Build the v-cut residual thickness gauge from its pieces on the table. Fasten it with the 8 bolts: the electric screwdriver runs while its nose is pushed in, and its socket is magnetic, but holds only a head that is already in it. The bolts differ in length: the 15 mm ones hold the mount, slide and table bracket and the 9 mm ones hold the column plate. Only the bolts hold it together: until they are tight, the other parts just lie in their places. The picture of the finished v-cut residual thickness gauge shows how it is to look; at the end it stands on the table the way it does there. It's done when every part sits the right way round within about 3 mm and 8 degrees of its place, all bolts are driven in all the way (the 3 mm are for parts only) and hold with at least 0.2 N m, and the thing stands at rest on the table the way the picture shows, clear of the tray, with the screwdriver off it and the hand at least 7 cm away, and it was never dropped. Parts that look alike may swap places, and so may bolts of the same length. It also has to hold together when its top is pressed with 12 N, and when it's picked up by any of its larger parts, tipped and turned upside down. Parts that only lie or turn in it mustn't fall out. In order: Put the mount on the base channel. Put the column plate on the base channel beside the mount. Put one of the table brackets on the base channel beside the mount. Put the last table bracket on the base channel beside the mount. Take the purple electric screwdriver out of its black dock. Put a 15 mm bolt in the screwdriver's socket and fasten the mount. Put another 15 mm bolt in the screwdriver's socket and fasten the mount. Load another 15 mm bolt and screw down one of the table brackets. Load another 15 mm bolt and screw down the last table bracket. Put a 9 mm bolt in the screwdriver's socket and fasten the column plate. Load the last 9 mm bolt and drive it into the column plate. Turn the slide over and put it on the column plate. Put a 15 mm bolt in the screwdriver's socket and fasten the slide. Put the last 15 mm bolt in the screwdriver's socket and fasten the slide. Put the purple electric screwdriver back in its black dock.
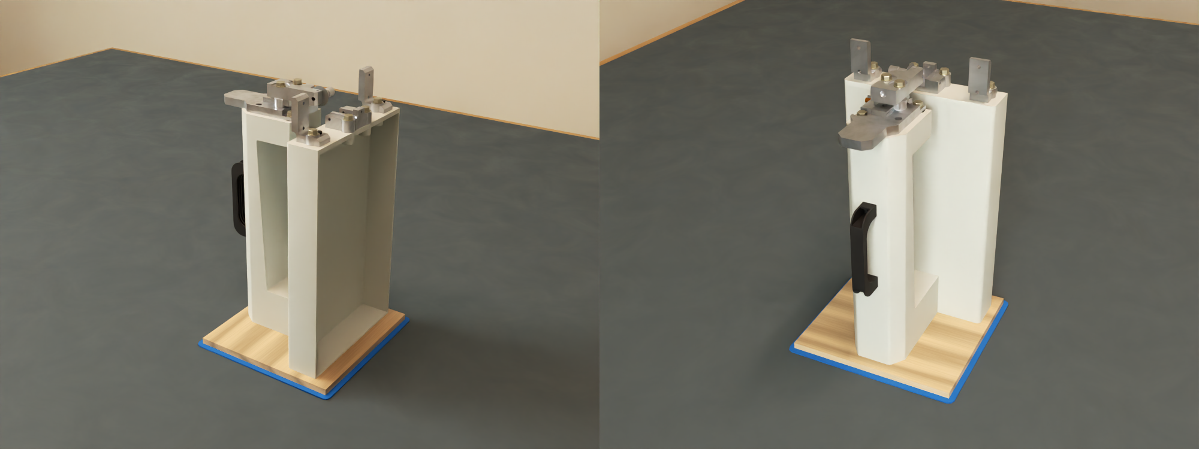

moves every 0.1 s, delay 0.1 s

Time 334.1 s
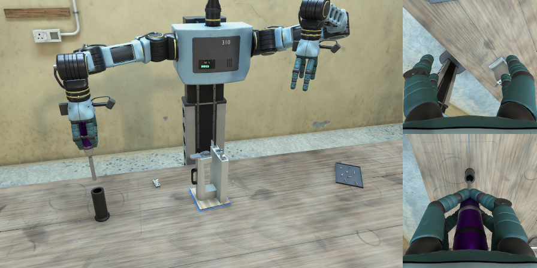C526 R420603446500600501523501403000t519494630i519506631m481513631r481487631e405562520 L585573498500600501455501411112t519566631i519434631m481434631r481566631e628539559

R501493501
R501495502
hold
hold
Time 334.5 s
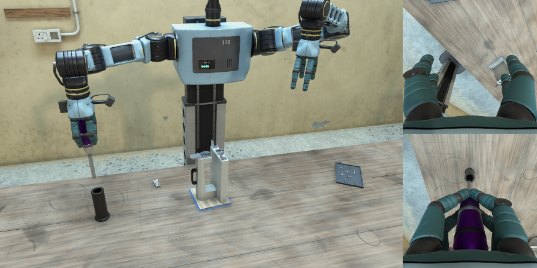C526 R420602446500600501523501403000t519494630i519506631m481513631r481487631e405562519 L585573498500600501455501411112t519566631i519434631m481434631r481566631e628539559

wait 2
R501498501
hold
B500507500
B500521500
B500537500
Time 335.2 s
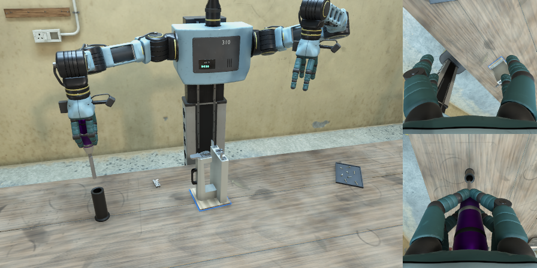C526 R421602446501600501523501403000t519494630i519506631m481513631r481487631e406562519 L585573498501600501455502411112t519566631i519434631m481434631r481566631e629539559

B500548500
B500552501
B500547501
B500534500
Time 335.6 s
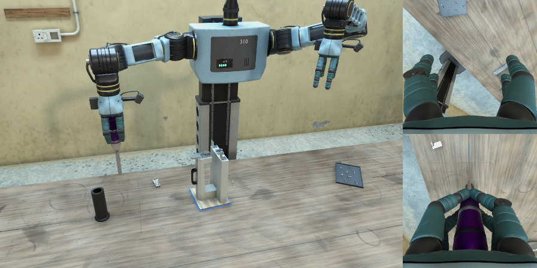C526 R445601451499600500523501403000t519494630i519506631m481513631r481487631e428562524 L610574504500600501455501411112t519566631i519434631m481434631r481566631e651539564

B500516499
hold
hold
hold
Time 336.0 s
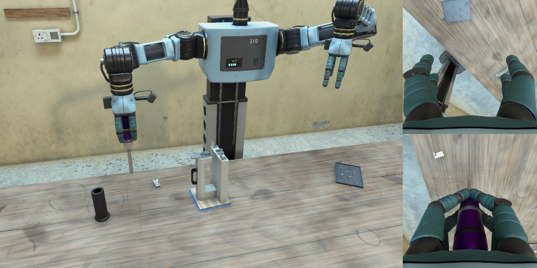C526 R446602452500600501523501403000t519494630i519506631m481513631r481487631e432562525 L610573504501600501455501411112t519566631i519434631m481434631r481566631e654539564

hold
hold
hold
hold
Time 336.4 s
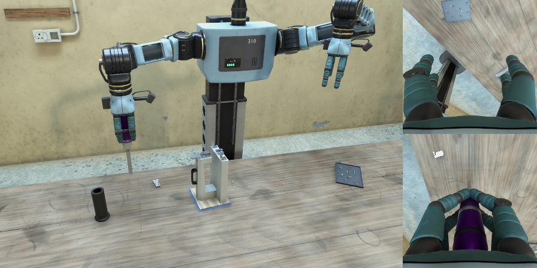C526 R447601452500600501523501403000t519494630i519506631m481513631r481487631e432562525 L612573504500600501455501411112t519566631i519434631m481434631r481566631e655539565

hold
hold
hold
hold
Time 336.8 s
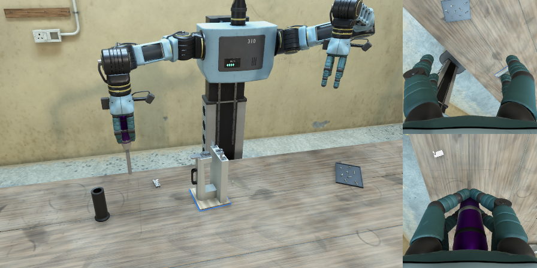C526 R446602452500600501523501403000t519494630i519506631m481513631r481487631e431562525 L611573504500600501455501411112t519566631i519434631m481434631r481566631e655539565

hold
hold
hold
hold
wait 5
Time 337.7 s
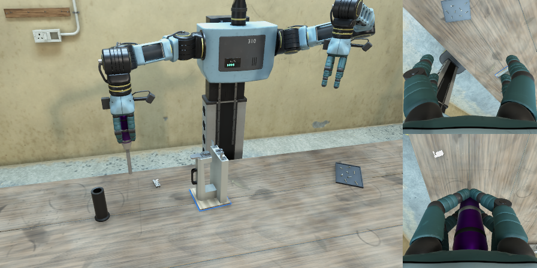C526 R446602452500600501523501403000t519494630i519506631m481513631r481487631e432562525 L611573504500600501455501411112t519566631i519434631m481434631r481566631e655539565

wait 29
Lt500497500i500504500m500504500r500496500
L502503501500498500500t500488500i500512500m500512500r500488500
L504506499500496500500t500488500i500512500m500512500r500488500
L507513497500492500500t500489500i500511500m500511500r500489500
L509519495500489500500t500489500i500511500m500511500r500489500
L512526495500485500500t500489496i500511498m500511498r500489498
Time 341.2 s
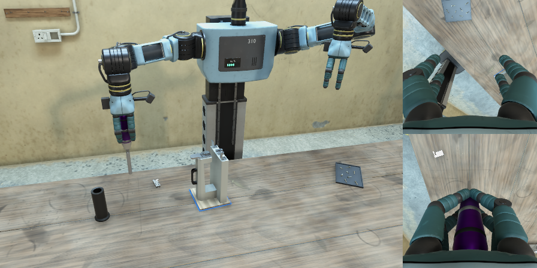C526 R446602452500600501523501403000t519494630i519506631m481513631r481487631e432562525 L612575504500600502459502409091t519553631i519446631m481446631r481554631e655540565

L515531494500483500500t500489491i500511493m500511493r500489493
L517537494500480500500t500484484i500512487m500512487r500487487
L518541494500478499500t500485484i500516483m500516483r500484483
L518543494500477499500t500488488i500514486m500514486r500487486
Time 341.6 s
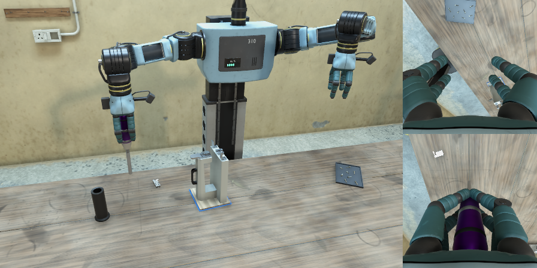C526 R446602452500600501523501403000t519494630i519506631m481513631r481487631e432562525 L617585501500600502477502403062t519538623i519459626m481460626r481540626e656544565

L518545493500477499500t500492492i500510489m500510489r500490489
L517545493499477500500t500492496i500508493m500508493r500492493
L516546492499477500500t500491498i500508496m500508496r500492496
L515546492499476499500t500488499i500509498m500509498r500490498e500512497
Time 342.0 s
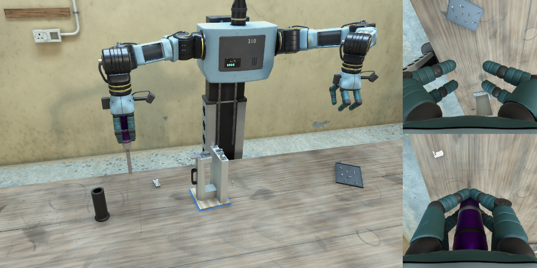C526 R446602452500600501523501403000t519494630i519506631m481513631r481487631e431562525 L623603497500600503508503400031t519522609i519475610m481475610r481525610e658551566

L515546493499476499500t500494500i500512499m500512499r500488499
L514546494499476499500t500495500i500505500m500505500r500495500
L513546495499477499500t500497500i500505500m500505500r500495500
L513546495500477499500t500499500i500501500m500501500r500499500
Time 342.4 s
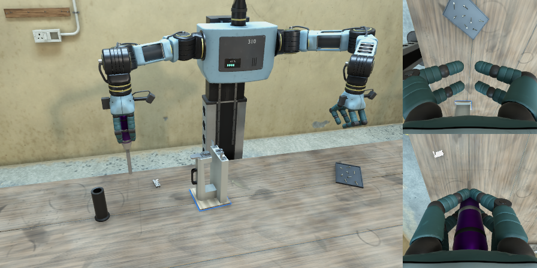C526 R446602452500600501523501403000t519494630i519506631m481513631r481487631e432562525 L628619494500600503536503407012t519513609i519485609m481485609r481515609e658555564

L513546495500477499500t500497498i500505497m500505497r500495497
L512546495499476500500t500495496i500509494m500509494r500491494
L511546495499477500500t500494496i500510494m500510494r500490494
L511546496499477499500t500496498i500506497m500506497r500494497
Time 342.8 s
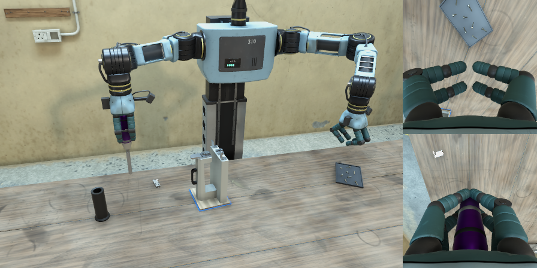C526 R446602452500600501523501403000t519494630i519506631m481513631r481487631e432562525 L633635492500600503561503421001t519509606i519491606m481491606r481509606e656561562

L511546496499477499500t500503503i500496504m500496504r500504504
L509545497499477499500t500504504i500495505e490517488
L507544497499478499500
L505540499499480499500m500498502r500502502
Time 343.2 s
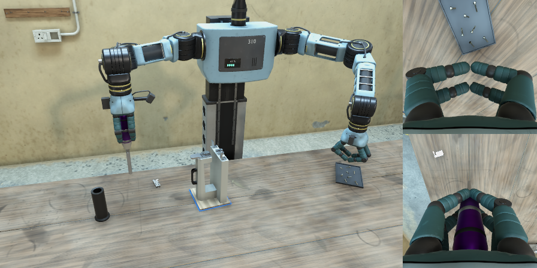C526 R446602452500600501523501403000t519494630i519506631m481513631r481487631e431562525 L636649490500600503578502437002t519510608i519491607m481491607r481509607e654566559

L504537500499482499500
L503530500499485500500
L502525500499488500500
L501517500499491500500
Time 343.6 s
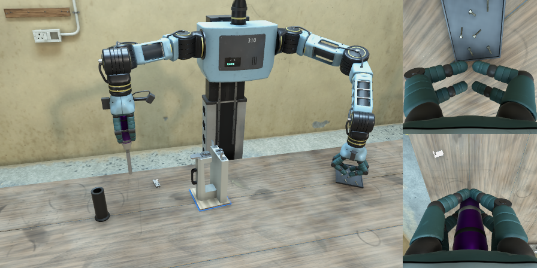C526 R446602452500600501523501403000t519494630i519506631m481513631r481487631e431561526 L638664490500600503591502458005t519511609i519489609m481489609r481511609e650573555

L501511501499494499500
L501505501
hold
hold
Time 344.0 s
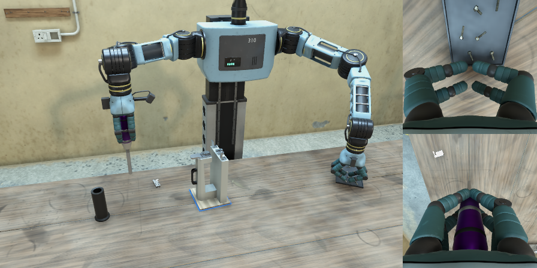C526 R446602452500600501523501403000t519494630i519506631m481513631r481487631e431561526 L638668490500600503593501464006t519511609i519489609m481489609r481511609e649575555

L500500501
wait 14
L501501501
L501503502
L502507502500501501500
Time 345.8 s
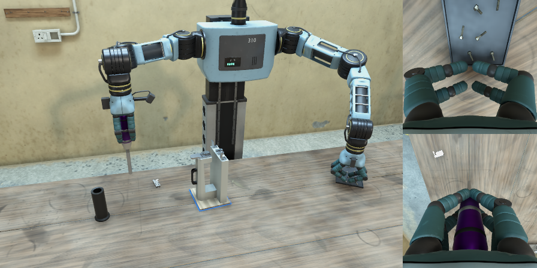C526 R446602452500600501523501403000t519494630i519506631m481513631r481487631e431561525 L638668489500600503593501464006t519511609i519489609m481489609r481511609e649575555

L502512502
L502514502
L501513501
L500510502
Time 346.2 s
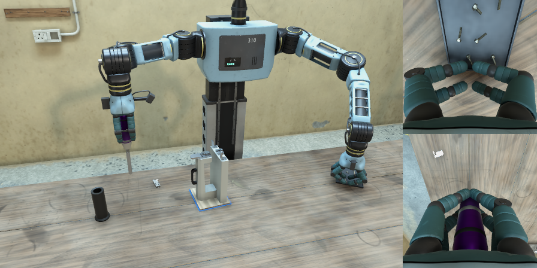C526 R446602452500600501523501403000t519494630i519506631m481513631r481487631e431561525 L639672490499600503593502463006t519511609i519489609m481489609r481511609e648577554

L500507501
L500505501
L501504501
hold
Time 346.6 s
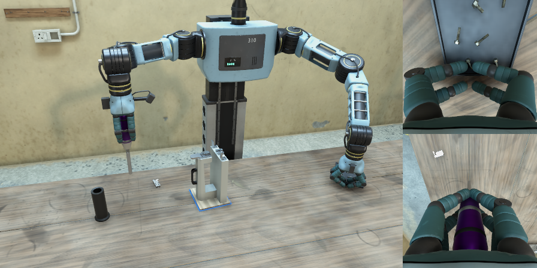C526 R446602452500600501523501403000t519494630i519506631m481513631r481487631e431561525 L638675490499600503593502463005t519511609i519489609m481489609r481511609e647579553

hold
Li500499501
Lt500496501i500504501m500505500r500495500
hold
